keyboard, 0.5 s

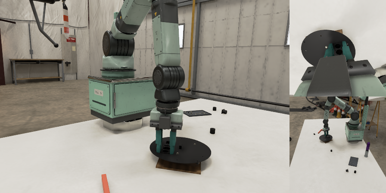R 70 282 616, 0 100 0, -97 0 25, 30. Camera 1091, 0 19 98, 100 -2 0

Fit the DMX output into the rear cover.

> r2 z15
